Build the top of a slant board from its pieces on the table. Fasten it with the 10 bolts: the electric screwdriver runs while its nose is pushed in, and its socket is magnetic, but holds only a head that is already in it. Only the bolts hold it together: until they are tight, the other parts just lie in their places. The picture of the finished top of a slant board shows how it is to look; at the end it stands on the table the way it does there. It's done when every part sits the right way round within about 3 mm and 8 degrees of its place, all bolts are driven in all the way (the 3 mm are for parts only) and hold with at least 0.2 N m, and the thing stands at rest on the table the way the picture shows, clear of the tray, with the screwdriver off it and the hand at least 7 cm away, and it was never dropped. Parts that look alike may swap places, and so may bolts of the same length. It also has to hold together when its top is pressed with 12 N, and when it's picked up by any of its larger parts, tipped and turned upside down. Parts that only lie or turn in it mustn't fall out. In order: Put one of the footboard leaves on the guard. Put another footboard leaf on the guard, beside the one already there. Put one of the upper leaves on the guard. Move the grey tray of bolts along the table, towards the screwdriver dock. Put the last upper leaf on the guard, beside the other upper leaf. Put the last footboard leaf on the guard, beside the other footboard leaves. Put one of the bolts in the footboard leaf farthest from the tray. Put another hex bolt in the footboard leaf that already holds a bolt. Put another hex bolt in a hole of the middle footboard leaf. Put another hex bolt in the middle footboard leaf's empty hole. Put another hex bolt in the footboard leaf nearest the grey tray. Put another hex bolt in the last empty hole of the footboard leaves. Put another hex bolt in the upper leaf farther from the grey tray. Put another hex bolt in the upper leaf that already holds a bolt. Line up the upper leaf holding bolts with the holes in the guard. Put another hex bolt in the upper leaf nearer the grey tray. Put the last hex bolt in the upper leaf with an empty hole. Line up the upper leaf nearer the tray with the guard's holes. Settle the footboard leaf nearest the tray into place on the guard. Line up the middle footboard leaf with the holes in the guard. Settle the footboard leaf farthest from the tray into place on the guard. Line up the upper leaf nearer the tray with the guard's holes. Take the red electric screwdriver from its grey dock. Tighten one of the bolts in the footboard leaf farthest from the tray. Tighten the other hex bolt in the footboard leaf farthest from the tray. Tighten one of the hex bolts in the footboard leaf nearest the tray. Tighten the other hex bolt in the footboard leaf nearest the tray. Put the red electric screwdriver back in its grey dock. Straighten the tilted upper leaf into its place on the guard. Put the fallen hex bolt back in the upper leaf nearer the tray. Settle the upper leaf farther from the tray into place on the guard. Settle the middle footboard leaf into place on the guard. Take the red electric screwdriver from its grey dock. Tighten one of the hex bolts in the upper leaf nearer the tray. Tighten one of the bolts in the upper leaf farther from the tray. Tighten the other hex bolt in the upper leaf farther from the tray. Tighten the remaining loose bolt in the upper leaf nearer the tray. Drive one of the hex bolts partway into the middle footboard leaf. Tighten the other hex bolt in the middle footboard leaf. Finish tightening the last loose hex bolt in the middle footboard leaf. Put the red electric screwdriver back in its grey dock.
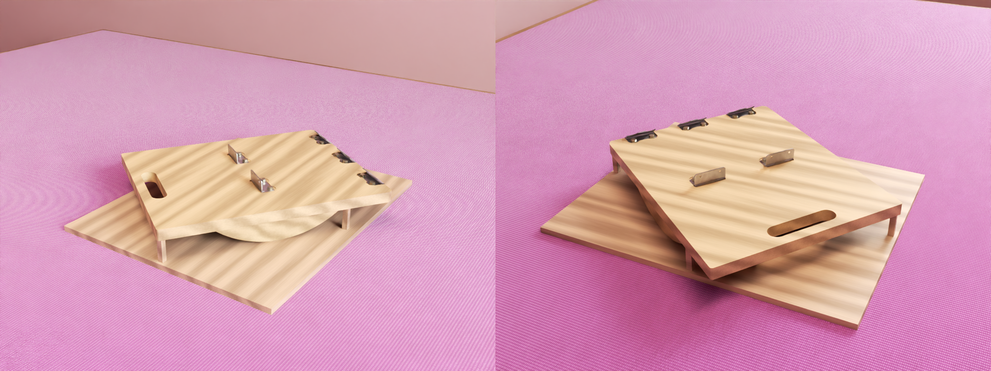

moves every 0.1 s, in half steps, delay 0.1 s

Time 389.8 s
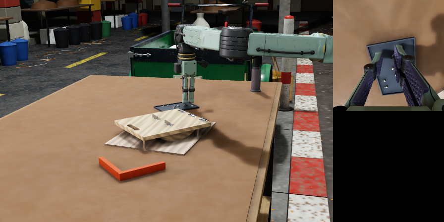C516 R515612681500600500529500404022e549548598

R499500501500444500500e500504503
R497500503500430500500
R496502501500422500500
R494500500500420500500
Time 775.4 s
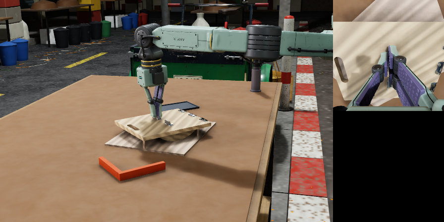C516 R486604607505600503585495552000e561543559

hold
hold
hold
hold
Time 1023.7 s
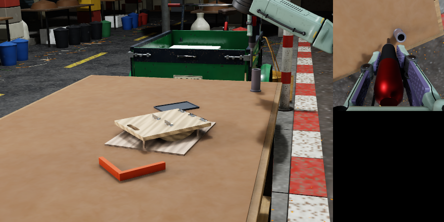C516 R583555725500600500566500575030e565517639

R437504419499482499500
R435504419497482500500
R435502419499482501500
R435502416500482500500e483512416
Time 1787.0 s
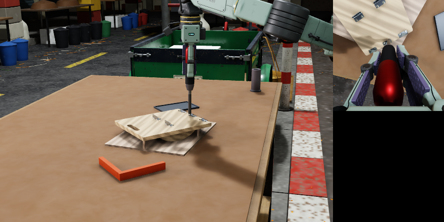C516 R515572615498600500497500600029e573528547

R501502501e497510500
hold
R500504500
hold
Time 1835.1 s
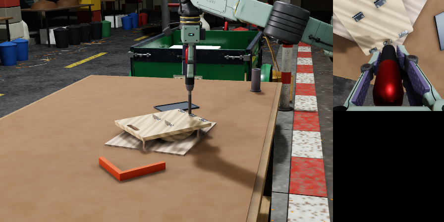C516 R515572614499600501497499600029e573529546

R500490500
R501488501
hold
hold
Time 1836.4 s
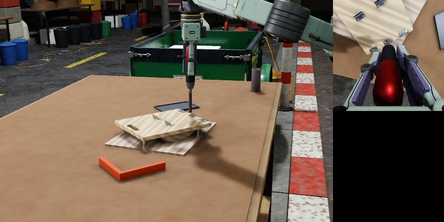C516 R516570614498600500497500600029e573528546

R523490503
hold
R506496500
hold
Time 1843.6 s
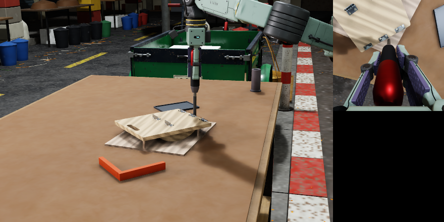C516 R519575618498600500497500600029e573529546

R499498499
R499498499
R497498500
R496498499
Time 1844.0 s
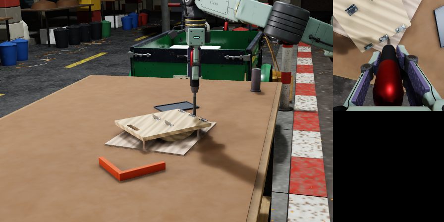C516 R519575618498600500497500600029e573529546

R499498499
R500498497
R499498499
hold
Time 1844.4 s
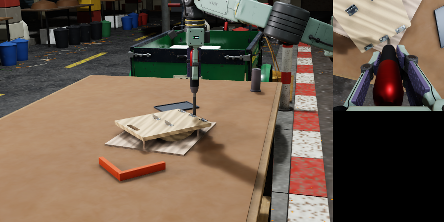C516 R519575618499600500497500600029e573529546

R497498500
hold
hold
hold
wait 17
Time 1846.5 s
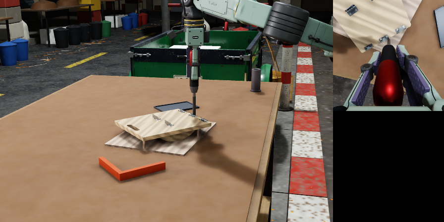C516 R518575618499600501497499600029e573529547

hold
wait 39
R499498499
R499496499
R497496497
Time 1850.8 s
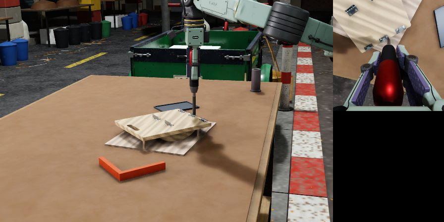C516 R518575618499600501497499600029e573529547

hold
R496498499
R497496500
hold
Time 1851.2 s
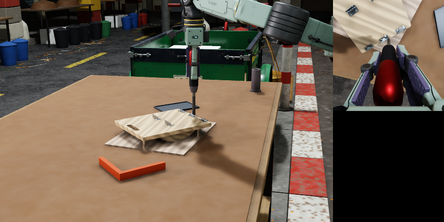C516 R518575617500600501497499600029e573529547

hold
hold
hold
R499500499
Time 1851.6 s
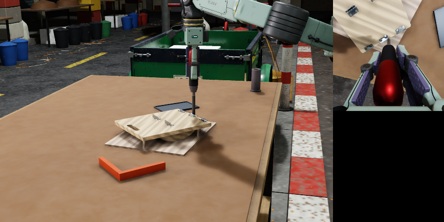C516 R518574617500600501497499600029e573529547

hold
hold
hold
hold
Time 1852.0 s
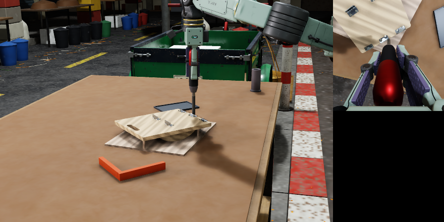C516 R518574617500600501497499600029e573529547

hold
hold
hold
hold
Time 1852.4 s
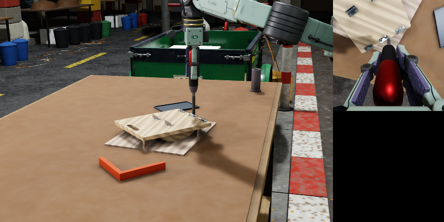C516 R518574617500600501497499600029e573529547

hold
hold
hold
hold
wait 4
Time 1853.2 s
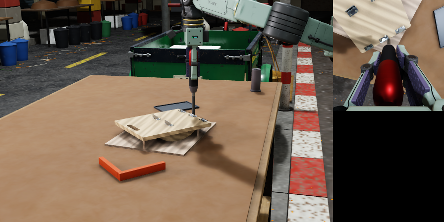C516 R518574617500600501497499600029e573529547

hold
hold
hold
hold
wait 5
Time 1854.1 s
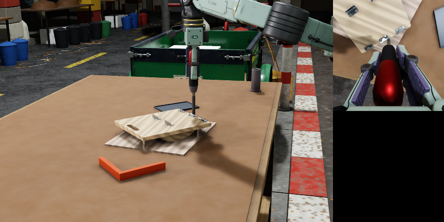C516 R518574617500600501497499600029e573529547

hold
hold
hold
hold
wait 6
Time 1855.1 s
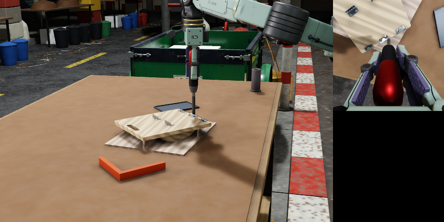C516 R518574617500600501497499600029e573529547

hold
hold
hold
hold
hold
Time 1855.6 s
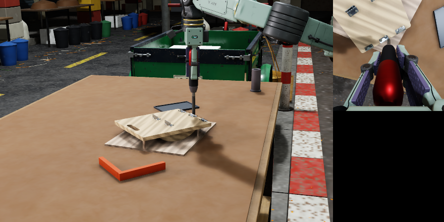C516 R518574617500600501497499600029e573529547

hold
hold
hold
hold
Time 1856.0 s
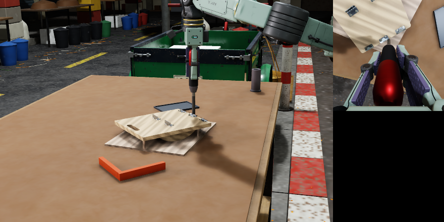C516 R518574617500600501497499600029e573529547

hold
hold
hold
hold
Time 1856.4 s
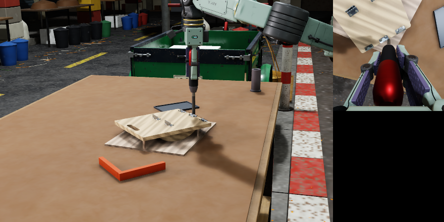C516 R518574617500600501497499600029e573529547

hold
hold
hold
hold
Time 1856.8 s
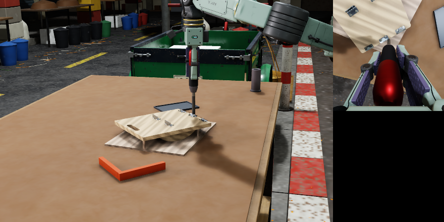C516 R518574617500600501497499600029e573529547

hold
hold
hold
hold
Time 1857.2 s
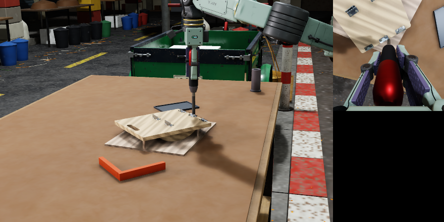C516 R518574617500600501497499600029e573529547

hold
hold
hold
hold
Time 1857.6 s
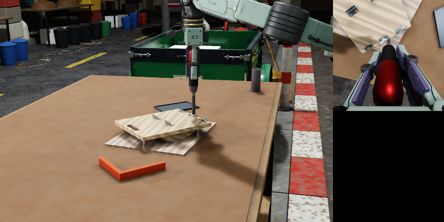C516 R518574617500600501497499600029e573529547

hold
hold
hold
R500500497
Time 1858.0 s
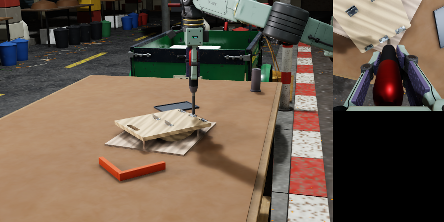C516 R518574617500600501497499600029e573529547

hold
R501502499
hold
R501502501
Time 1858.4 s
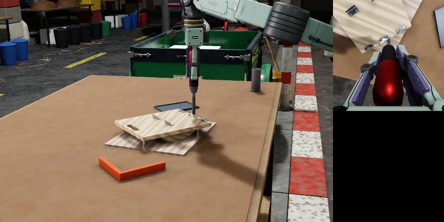C516 R518575617499600501497499600029e573530546

hold
R500504503
hold
R500504500
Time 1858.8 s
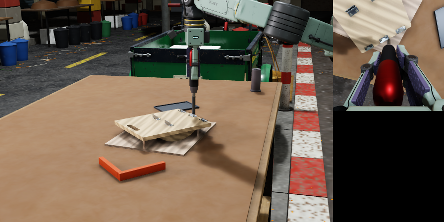C516 R518575618499600500496500600029e573529546

R503504500
hold
R504502501
R506496503
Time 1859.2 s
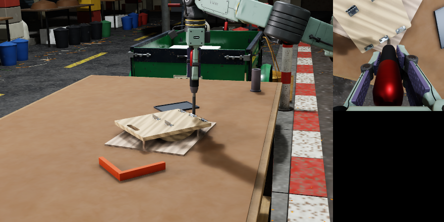C516 R519575618498600500497500600029e573529546

R506488503
R504468499
R506458492
R512468478
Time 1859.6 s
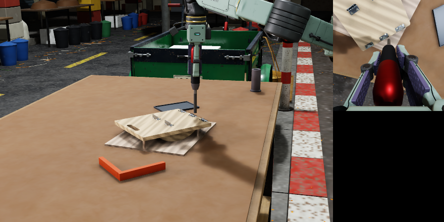C516 R520571618498600500497500600029e573528546

R516484468
R512494478
hold
hold
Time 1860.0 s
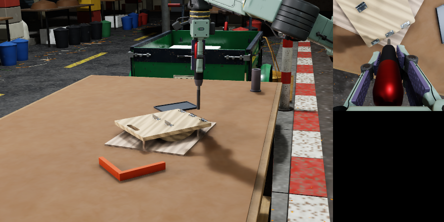C516 R522568613498600500497500600029e577526543

hold
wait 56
R497498500
R483502500
R470504498
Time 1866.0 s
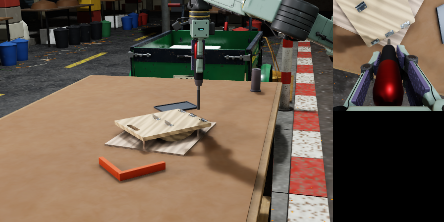C516 R522568613498600500497500600029e577526543

R470506498
R482506498e489512506
R492506500
R497504500
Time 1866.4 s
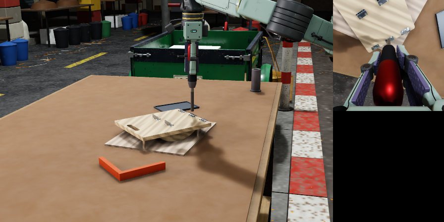C516 R516570613499600500497500600029e574528545

R501502499
R501502499
hold
R499502499
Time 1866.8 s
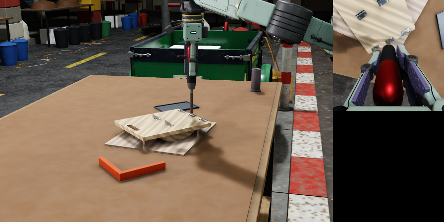C516 R516571613498600500497500600029e574529545

hold
hold
R500498500
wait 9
R500500500
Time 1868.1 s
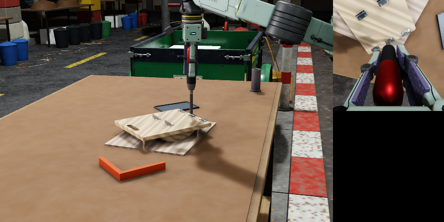C516 R516571612498600500497500600029e574529545

hold
R499500501
hold
hold
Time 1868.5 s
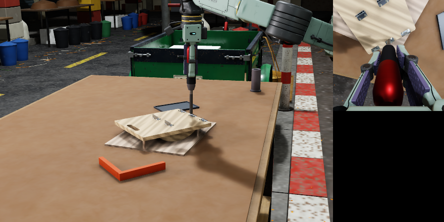C516 R516571613499600500497500600029e574529545

hold
hold
hold
hold
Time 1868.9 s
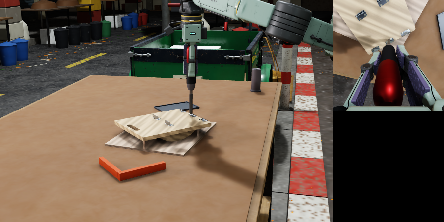C516 R516571613499600500497500600029e574529545

hold
hold
hold
hold
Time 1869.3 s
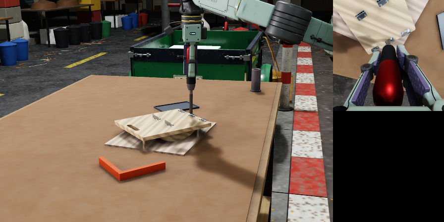C516 R516571613499600500497500600029e574529545

R501498501
hold
R503496500
R501494499
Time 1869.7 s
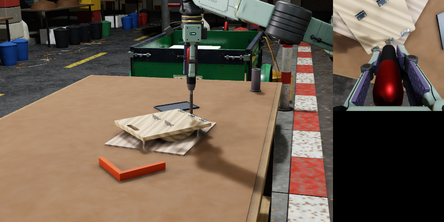C516 R516571613498600500497500600029e574529545

R500492500
hold
R506490500
R514486500
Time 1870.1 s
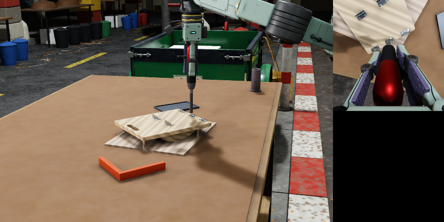C516 R516571613499600500497500600029e574529545

R524486502
R534492503
R527498502
hold
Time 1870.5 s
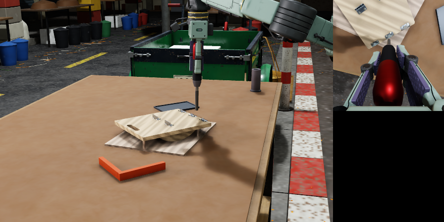C516 R521569613498600500497500600029e576527544

R501498501
hold
hold
hold
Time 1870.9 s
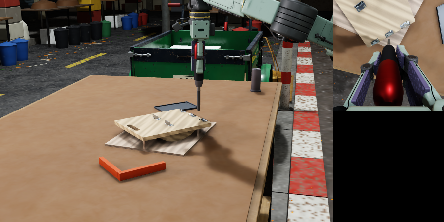C516 R522569613498600500497500600029e577527543

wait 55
R493500498
R473500498
R460504499
R462510498
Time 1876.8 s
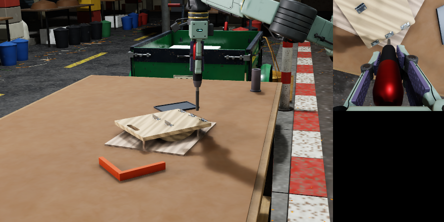C516 R520569613499600500497500600029e576528544

R473514498
R487512498
R496508499
R500506500
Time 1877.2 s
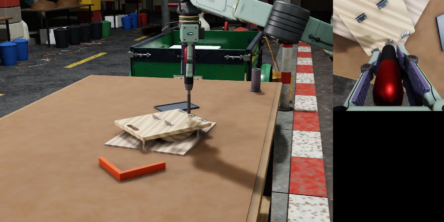C516 R514572613499600500496500600029e573529546

R500504500
R500502500
hold
hold
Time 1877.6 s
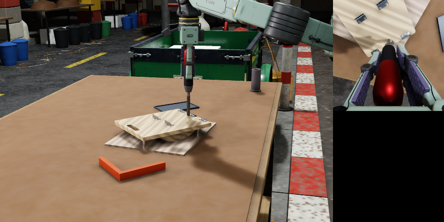C516 R514573613498600500497500600029e573530546

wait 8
R500496500
hold
R501496501
R501496501
R501496501
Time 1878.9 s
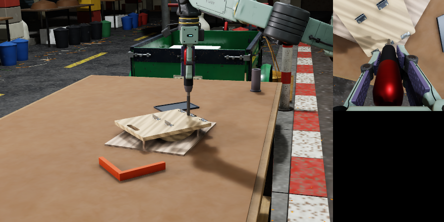C516 R514573613498600500496500600029e573529546

R501496501
hold
R501498501
hold
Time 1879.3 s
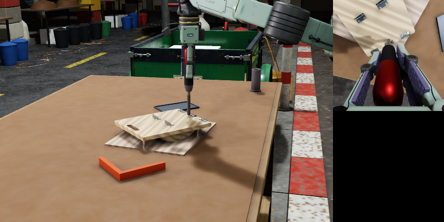C516 R514572613498600500497500600029e573529546

R501500501
hold
hold
hold
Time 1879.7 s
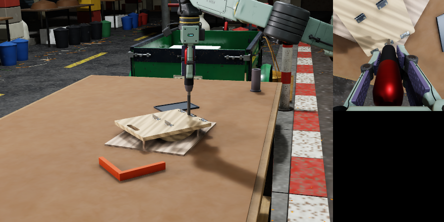C516 R514573613498600500497500600029e573529546

hold
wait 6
R500498503
hold
hold
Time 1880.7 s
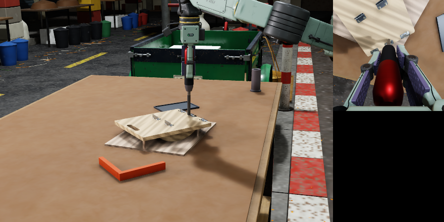C516 R514572613498600500497500600029e573529546

hold
hold
hold
hold
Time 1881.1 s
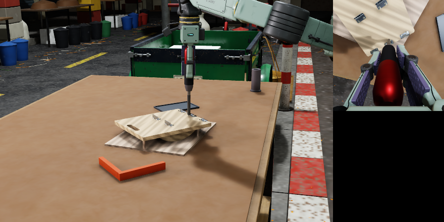C516 R514572613498600500497500600029e573529546

hold
hold
hold
hold
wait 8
